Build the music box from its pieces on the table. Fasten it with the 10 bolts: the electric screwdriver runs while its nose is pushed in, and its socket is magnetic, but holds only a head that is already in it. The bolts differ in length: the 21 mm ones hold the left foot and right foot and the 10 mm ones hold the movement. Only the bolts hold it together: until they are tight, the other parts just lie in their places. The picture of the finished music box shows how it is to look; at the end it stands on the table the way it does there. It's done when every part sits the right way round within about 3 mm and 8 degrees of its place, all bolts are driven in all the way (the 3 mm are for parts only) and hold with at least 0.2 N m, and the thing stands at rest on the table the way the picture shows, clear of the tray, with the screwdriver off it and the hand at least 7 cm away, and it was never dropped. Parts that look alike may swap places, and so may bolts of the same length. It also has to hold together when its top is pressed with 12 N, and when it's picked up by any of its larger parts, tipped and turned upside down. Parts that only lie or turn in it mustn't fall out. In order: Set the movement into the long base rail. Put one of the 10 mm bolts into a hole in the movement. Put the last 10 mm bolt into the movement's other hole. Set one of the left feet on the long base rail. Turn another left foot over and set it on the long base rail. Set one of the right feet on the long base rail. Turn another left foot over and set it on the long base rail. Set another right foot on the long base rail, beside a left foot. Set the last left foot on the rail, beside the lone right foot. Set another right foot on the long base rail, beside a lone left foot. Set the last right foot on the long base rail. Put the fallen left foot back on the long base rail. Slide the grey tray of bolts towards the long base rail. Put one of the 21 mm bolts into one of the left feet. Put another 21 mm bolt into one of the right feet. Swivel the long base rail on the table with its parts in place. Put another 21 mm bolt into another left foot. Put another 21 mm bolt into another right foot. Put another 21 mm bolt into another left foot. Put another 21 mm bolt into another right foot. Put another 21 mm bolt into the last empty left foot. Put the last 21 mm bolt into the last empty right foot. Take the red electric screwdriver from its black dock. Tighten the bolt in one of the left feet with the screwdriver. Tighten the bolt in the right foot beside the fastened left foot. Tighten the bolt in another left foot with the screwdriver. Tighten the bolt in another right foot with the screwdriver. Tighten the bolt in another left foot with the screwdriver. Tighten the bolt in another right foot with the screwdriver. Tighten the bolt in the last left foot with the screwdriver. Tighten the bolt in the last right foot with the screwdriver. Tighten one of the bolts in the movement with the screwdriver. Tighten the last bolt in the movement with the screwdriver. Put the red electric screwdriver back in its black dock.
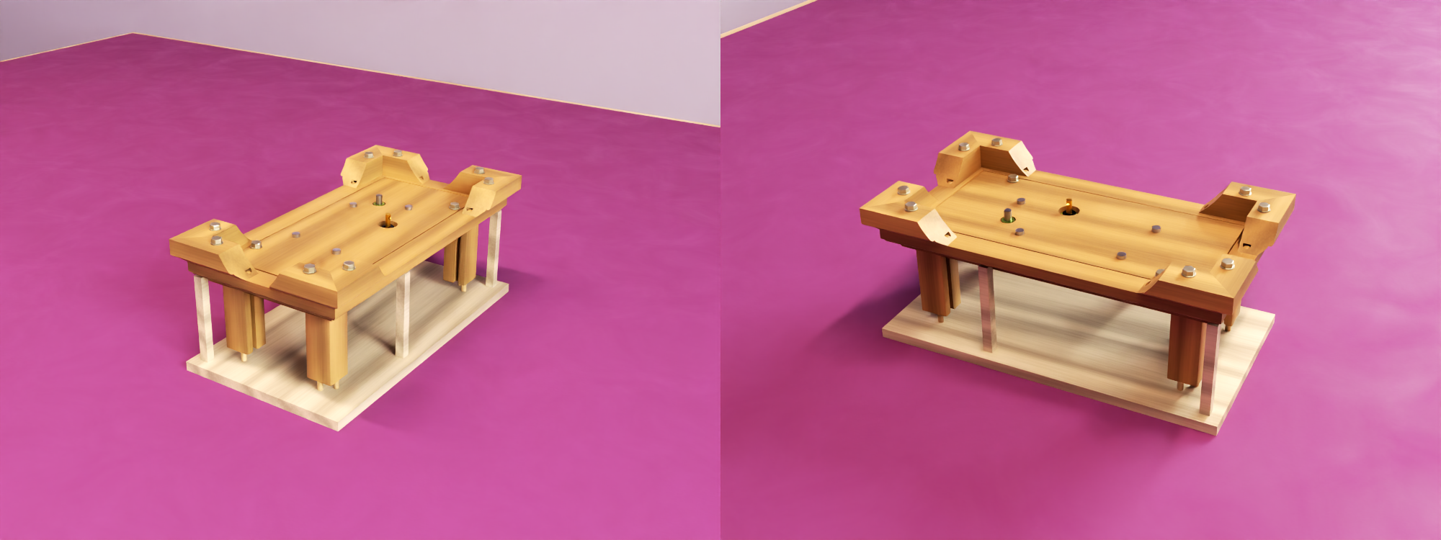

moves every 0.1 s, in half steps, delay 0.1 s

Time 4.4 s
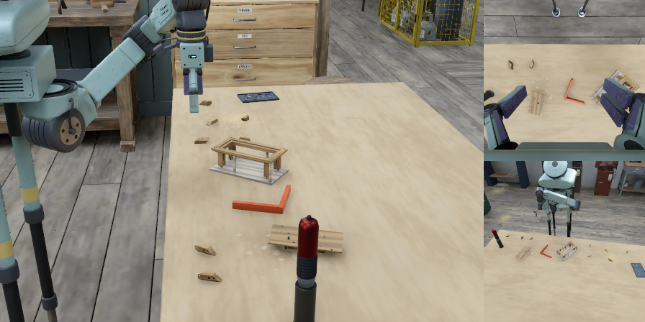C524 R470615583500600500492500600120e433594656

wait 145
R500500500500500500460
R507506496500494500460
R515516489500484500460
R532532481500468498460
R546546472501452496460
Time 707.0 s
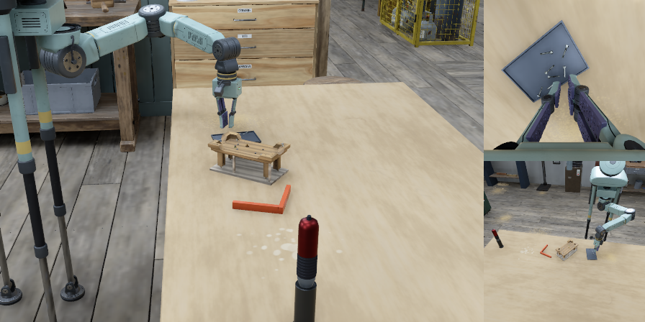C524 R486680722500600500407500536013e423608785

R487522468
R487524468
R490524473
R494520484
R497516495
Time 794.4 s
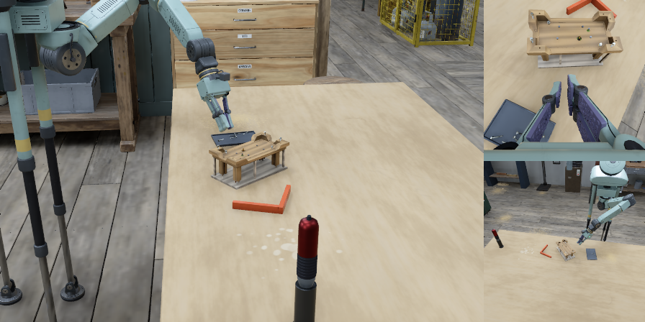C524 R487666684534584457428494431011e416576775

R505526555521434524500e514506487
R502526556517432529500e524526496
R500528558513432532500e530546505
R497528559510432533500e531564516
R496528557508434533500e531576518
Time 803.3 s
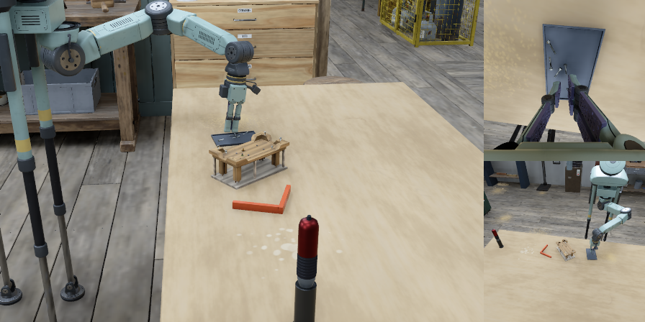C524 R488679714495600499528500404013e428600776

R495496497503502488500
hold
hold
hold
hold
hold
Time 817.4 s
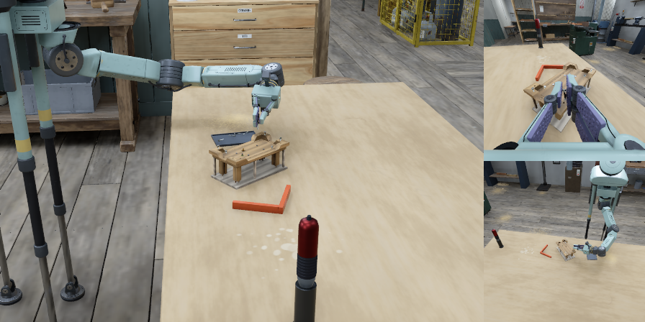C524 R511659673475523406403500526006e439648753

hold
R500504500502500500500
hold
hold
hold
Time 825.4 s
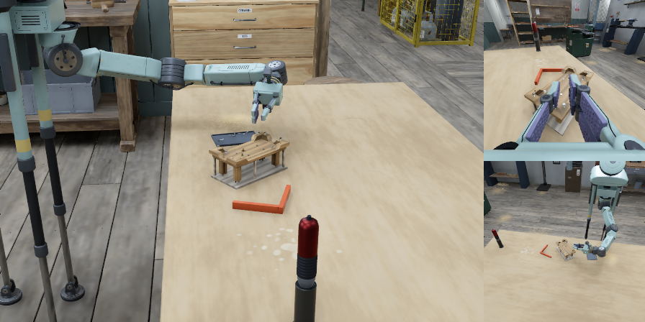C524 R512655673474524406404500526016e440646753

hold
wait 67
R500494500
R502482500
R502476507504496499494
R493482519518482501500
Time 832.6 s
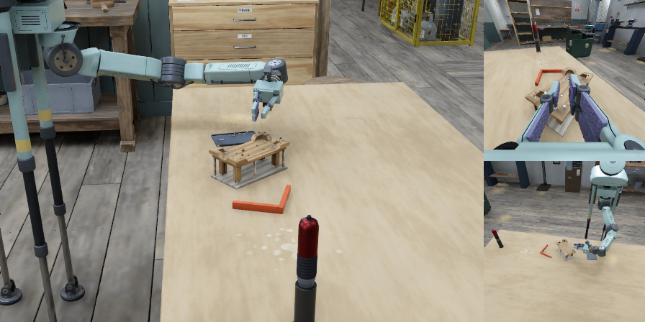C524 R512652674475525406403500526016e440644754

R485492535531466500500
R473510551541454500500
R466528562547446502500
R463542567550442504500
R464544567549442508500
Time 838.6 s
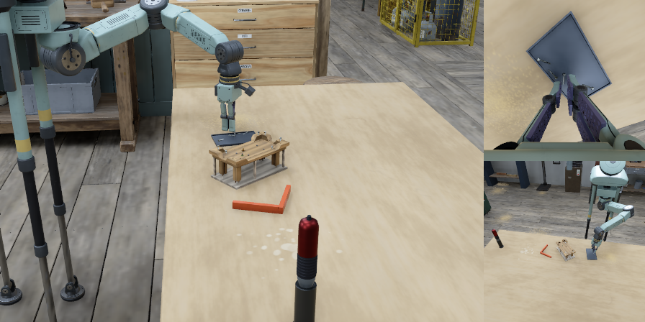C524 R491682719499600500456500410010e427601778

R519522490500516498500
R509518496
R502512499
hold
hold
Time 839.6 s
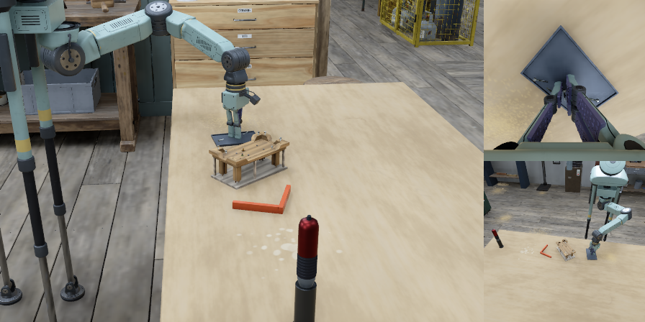C524 R494686717500600500447500415006e429604776

hold
hold
hold
hold
hold
R500504502500500500500
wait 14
R501498502
R501486502
R506464493497496495500
R513438481495490488500
R520424462491484479500
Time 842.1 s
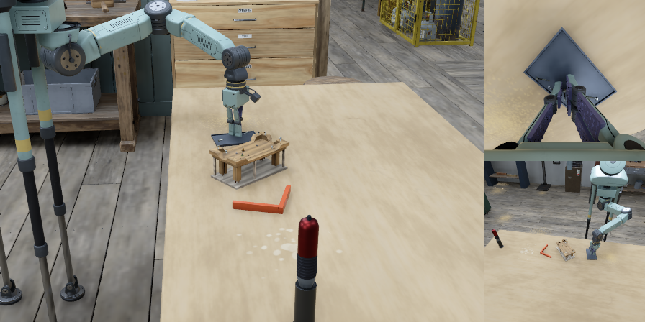C524 R495681716502600499449500414006e428600777

R527422443489476470500
R532424432486472464500e492478498
R532424430485472461500e499488498
R535434428486470459500e506500493
R538442421489466454500e520508478
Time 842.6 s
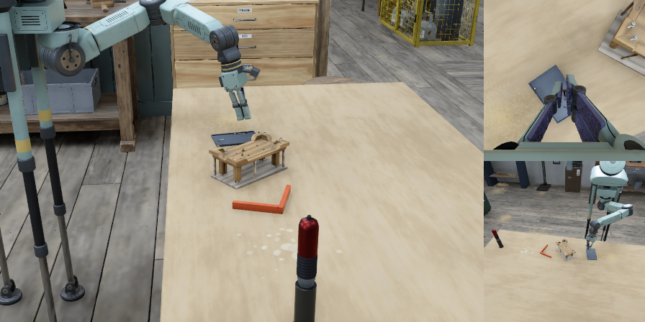C524 R502661701532594492470502405006e426594775

R540460413492464451500e534516457
R543478410495462445500
R544494406498460444500
R545500402500460442500
R545502404506460442500
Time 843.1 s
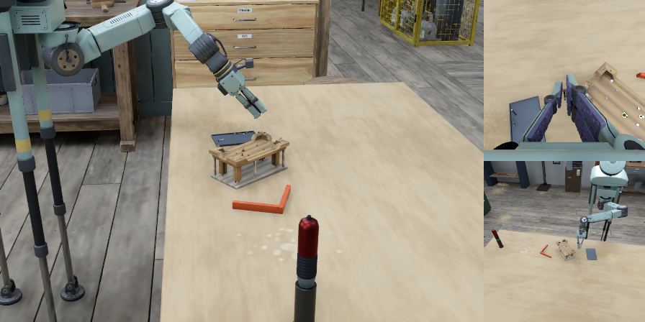C524 R513654678571570505504502400006e438596754

R545504404511460441500
R541508409512462445500e530546314
R539516417513464450500
R528522439512472462500
R512530468507486479500
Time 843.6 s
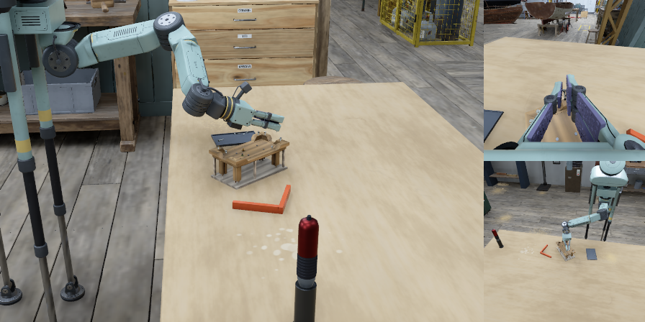C524 R524656655588529536538500408006e444609711

R501524496504496493500
R499514504
hold
hold
hold
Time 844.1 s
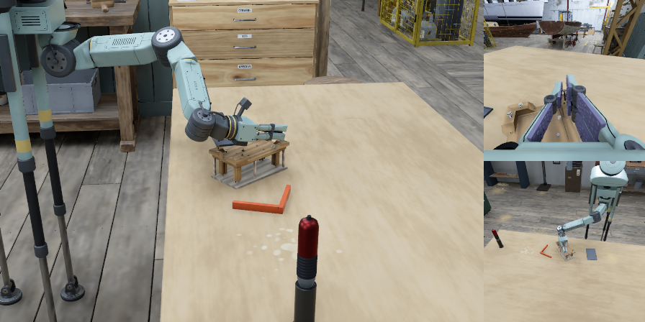C524 R525660653589523540541500409006e444612708

hold
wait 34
R496502499
R492506500
R494508500
R500506500
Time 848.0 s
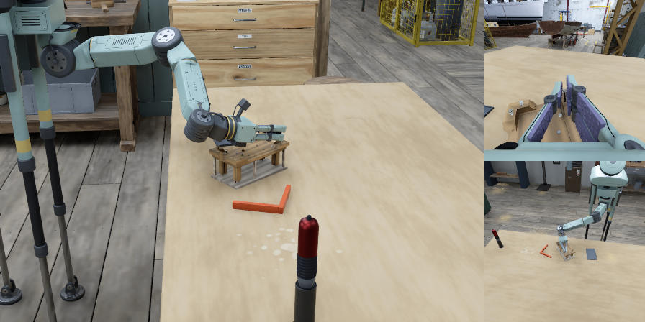C524 R524661653589524540541500409006e444612708

R502504499
R502504499
R502504500
hold
R500504500
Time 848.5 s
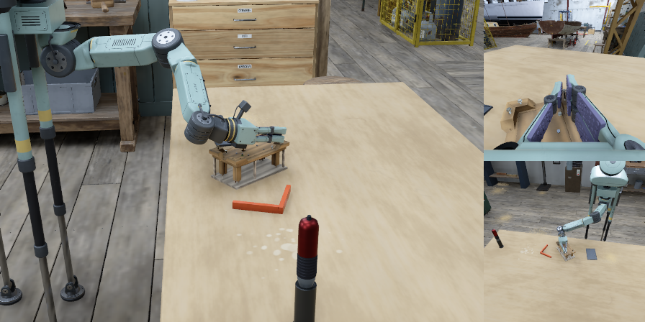C524 R524662653589524540541500409006e444613708

R500506500
hold
hold
hold
hold
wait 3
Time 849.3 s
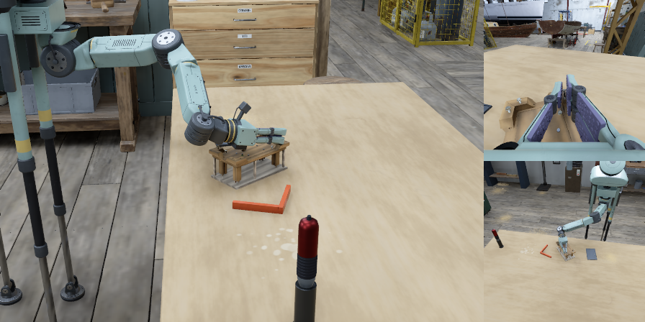C524 R524663653589524540541500409006e444614707

hold
R500500500500500500503
hold
hold
R498500501
hold
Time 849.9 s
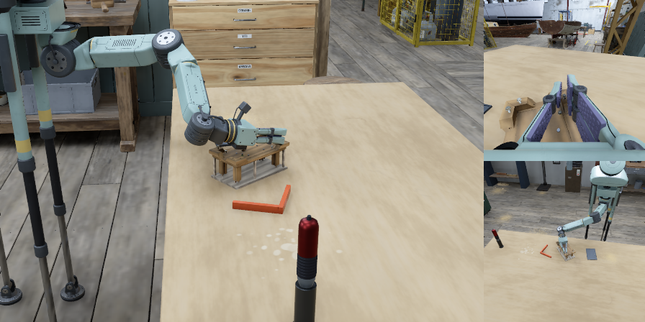C524 R524663653589524540541500409009e444614708

hold
hold
hold
R500500500500500500507
hold
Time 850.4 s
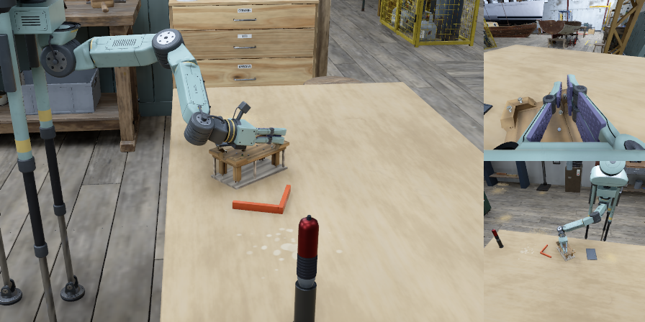C524 R524663653589524540541500409009e444614708

hold
hold
R500498500
R500494500
R500486500
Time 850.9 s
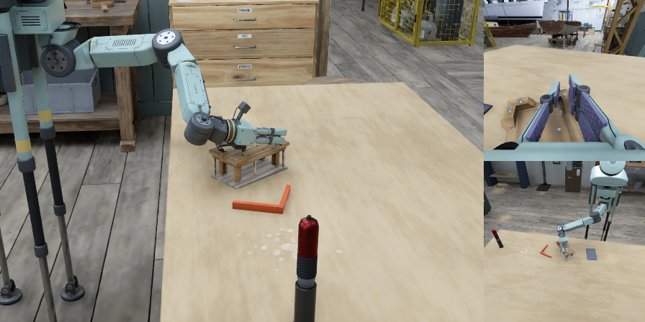C524 R524663653589524540541500409016e444613708

R496476499
R492468498
R493470496
R495478497
R497486497
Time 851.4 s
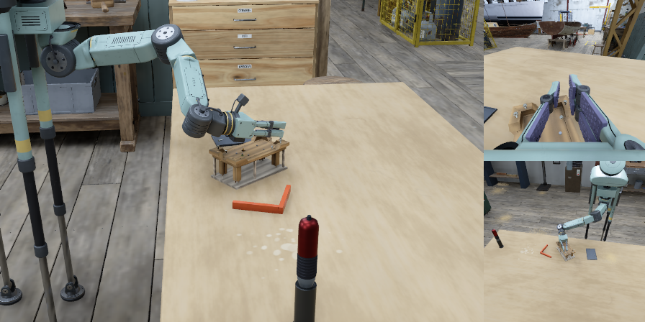C524 R523656652589524540541500409016e444609709

hold
R500500500
hold
hold
hold
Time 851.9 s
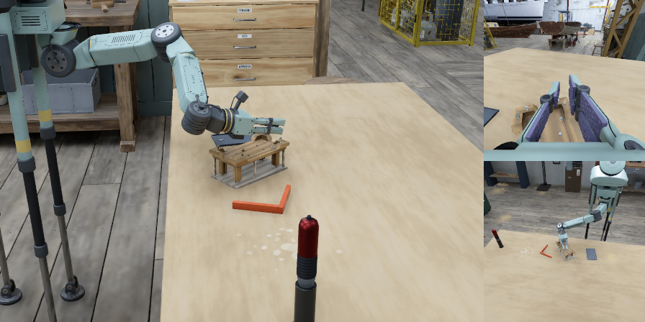C524 R522655652589524540541500409016e444609709

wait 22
R500492498
R502480499500500500495
R500470506501510504500
R497468522501528513500
R493480537501546521500
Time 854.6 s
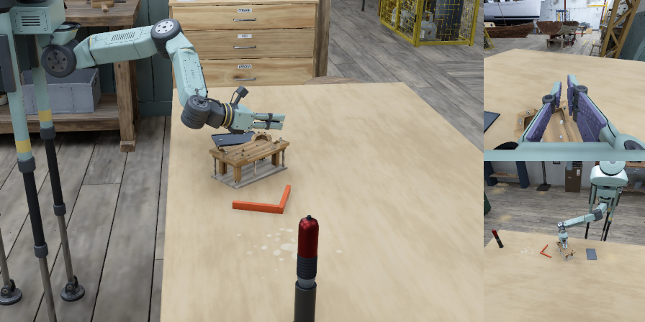C524 R522650654591527532533502406011e444603716

R488500547501558527500e482432654
R485516550503566530500
R481520551503568530500e460482674
R479522552505568530500e453516672
R480518553507568531500e446532656
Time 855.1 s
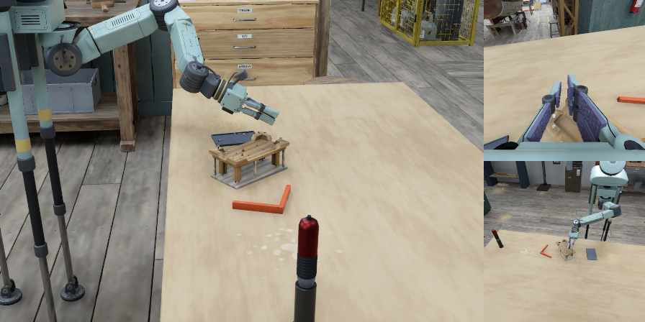C524 R518653666585549483477507403011e436595757

R482510545508564525500e447512612
R486506538508554518500
R490504531509546515500
R492504533509542515500e473476526
R492502533509540513500e487524536
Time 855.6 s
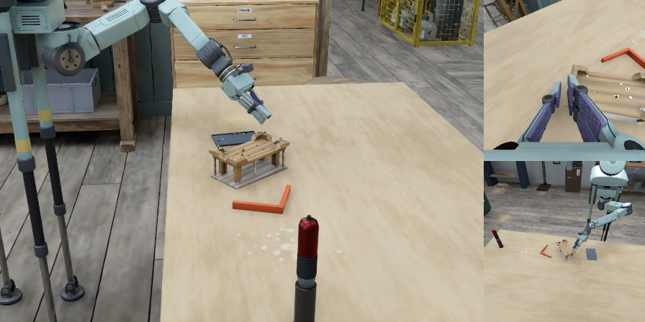C524 R515655676560565454435507425011e425591774

R491506535511540513500e495568544
R489506534515544512500e503590536
R484506539519552513500
R482504547523562514500
R479504550526568513500
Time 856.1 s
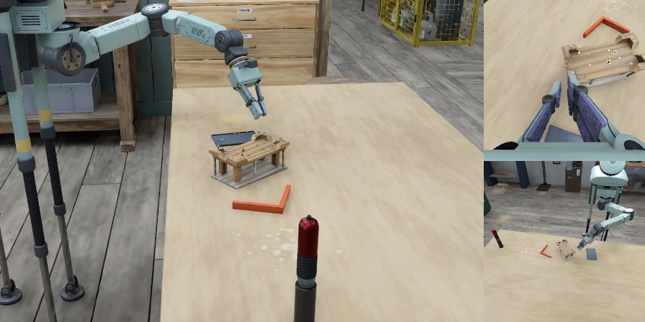C524 R511656687530578445409507460011e426608781

R479508552527570509500
R480512557530570505500
R483518560530568503500
R483524560529566499500
R483532560531566493500
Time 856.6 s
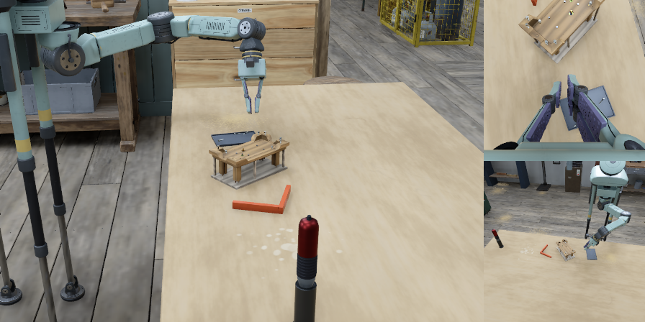C524 R506659701497591458402506521011e432611774

R480540561530568489500
R482546562529568485500
R485550560527566484500
R486548556525566482500
R485550552525564482500
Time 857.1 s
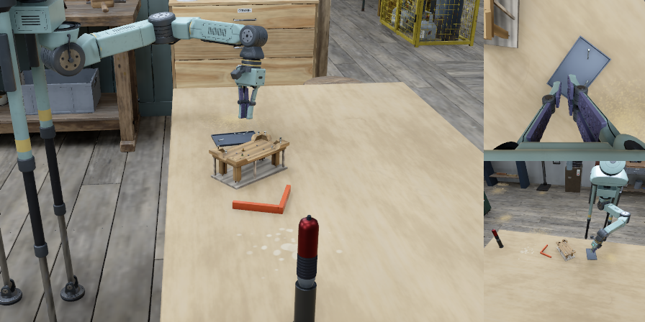C524 R502671716492598485433506574011e431612775

R486550548523562483500
R490538539517548488500
R493524527513532491500
R497510514507516496500
hold
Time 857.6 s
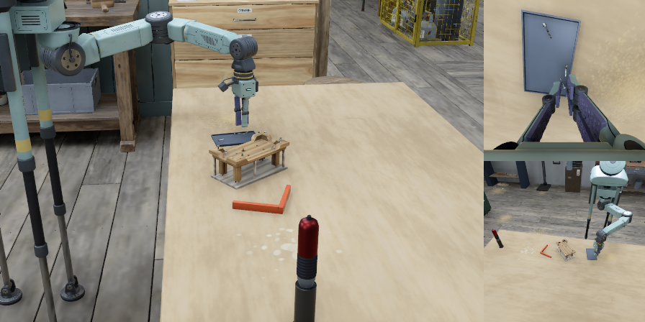C524 R500679725500600500465500594011e428612780

R502500500500500500500
hold
R500500500
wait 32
R498500500
R493502496
R483506494
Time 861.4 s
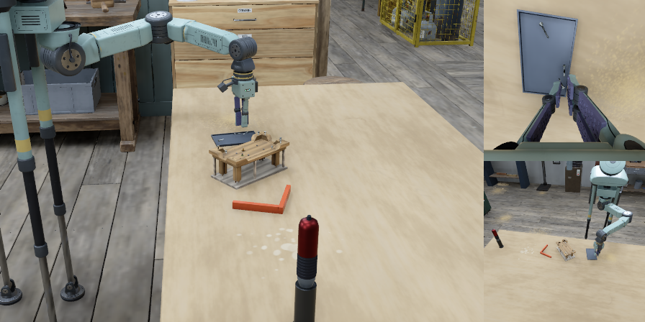C524 R500679725500600500465500594011e428612780

R470512488
R460518486
R466520487
R479520493500498500500
R491516494500492500500
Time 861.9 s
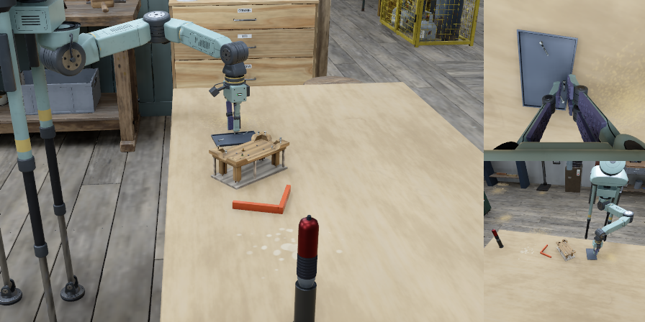C524 R492683722500600500465500594011e426613783

R500510494500482502500
R504504491500474502500
R504502491500470500500
R505502489500468500500
R506500491500468500500
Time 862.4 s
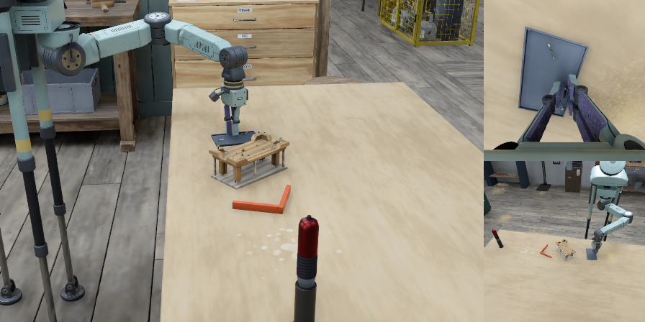C524 R492685720500600500447500585011e427613781

R508500492500468500500
R508500492500468500500
R506502491500474500500
R503504495500480500500
R502508499
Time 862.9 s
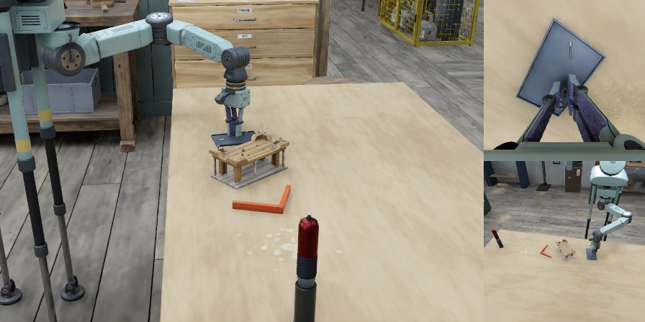C524 R494685718500600500427500568011e429613779

R500508500
R500506500
R498504500500500500495
R500504500500500500495
R500504500500500500495
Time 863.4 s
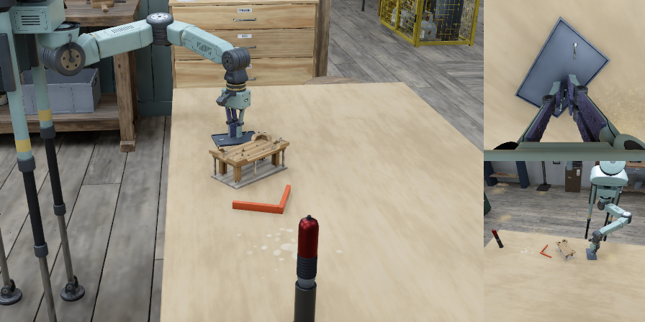C524 R494686718500600500424500566008e429613779

hold
hold
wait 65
R500498500
R500486500
R502466490496494501500
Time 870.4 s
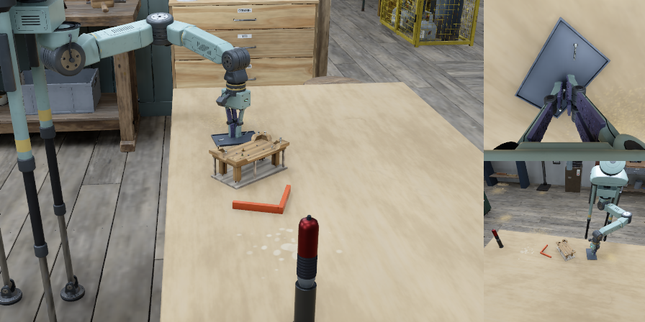C524 R494685717500600500424500566006e429613779

R502444476489480501500
R501430455482464506500
R500428434473450508500
R497434421469442509500
R497434415467436510500
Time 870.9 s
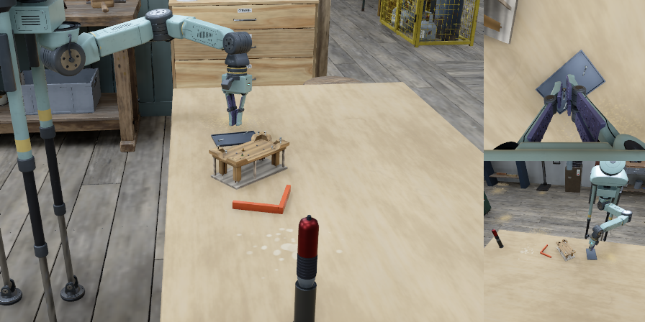C524 R494669705498598482407505536006e429609778

R497438413465436508500
R501446416464436503500
R503458416463434499500
R501468414465434493500
R502478412466434489500
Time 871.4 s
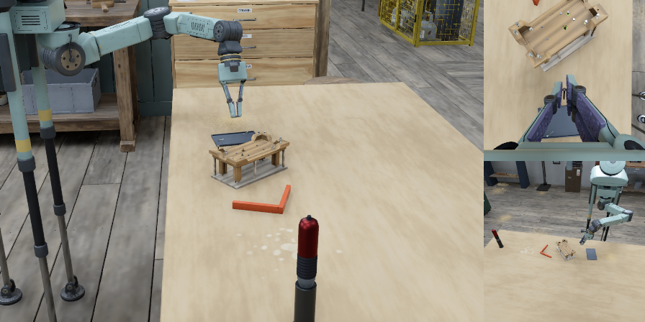C524 R494656682516588455403505475006e427607780

R502488418469438486500
R503496424469440482500
R500500428474446481500e514488479
R497502429476448480500e535540468
R502502428479444476500e551562445
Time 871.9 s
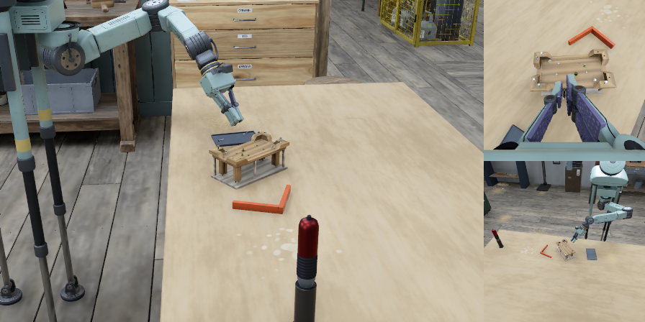C524 R494654662552572453430505429006e430604775

R506502421479436470500e563542405
R506500417484434467500
R506500413486434464500
R502506412489432462500e551524296
R499506415493432461500e524494275
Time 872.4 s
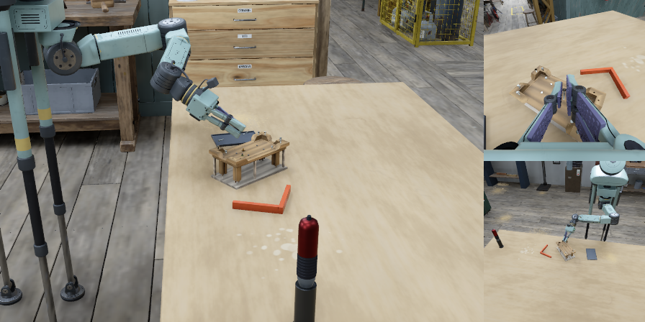C524 R496655641587546486482504402006e445613739

R497506421495436462500e494480272
R498510427497440464500e468486282
R497518448498456475500e463494338
R495522478499480487500e474494417
R498518500
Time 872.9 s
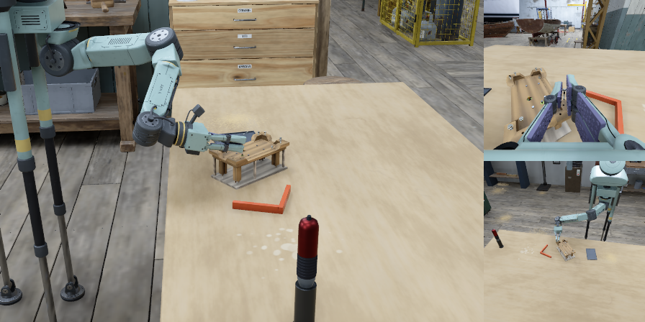C524 R495659626594524524525500403006e440610695

R501508502
hold
hold
R500500500
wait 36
R500502500e497492495
R498506501
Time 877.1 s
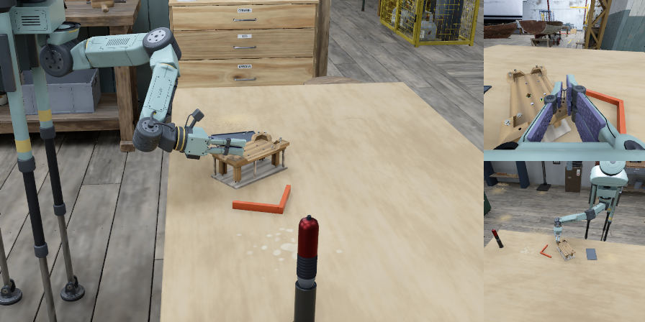C524 R495660626594524524525500403006e439609694

R495508503e496488493
R498510501
R500504500e494490490
R502504500
R502502500
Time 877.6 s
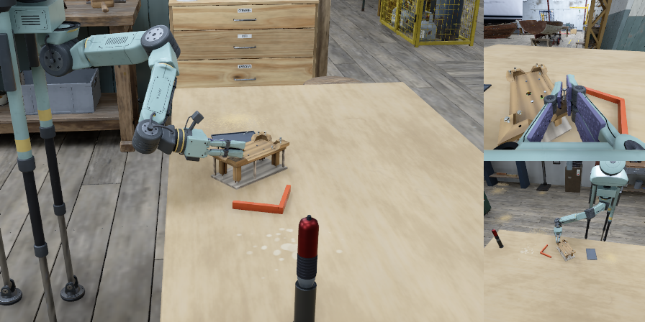C524 R495662627594523524525500403006e438607692

R504502501
R502504500
R500506500
hold
hold
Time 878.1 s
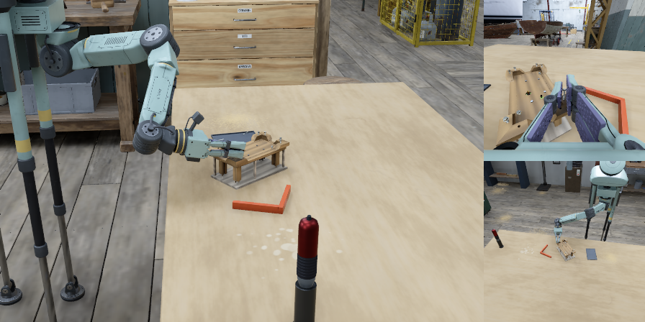C524 R495663627594524524525500403006e438608692

R500500500
hold
hold
hold
hold
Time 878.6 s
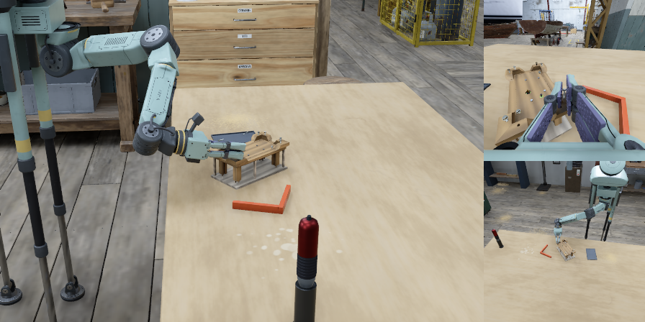C524 R495663627594524524525500403006e438608692

hold
R500500500500500500503
hold
hold
hold
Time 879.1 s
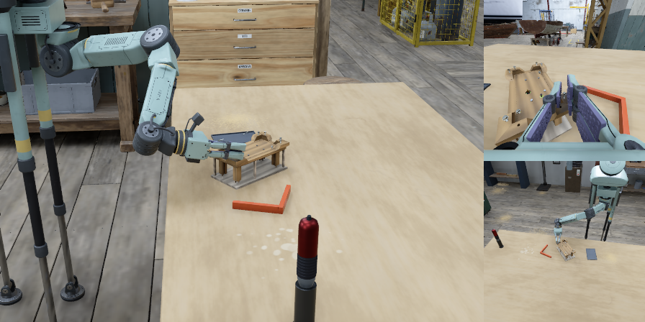C524 R495663627594524524525500403009e438608692

R500498502
hold
R500498502
hold
hold
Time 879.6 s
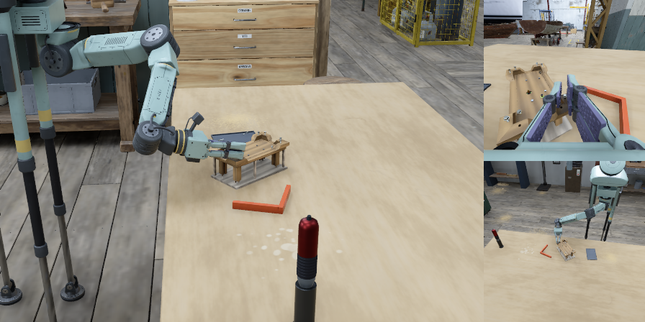C524 R495663627594524524525500403009e439607693

hold
R500498500500500500507
hold
R500500500
hold
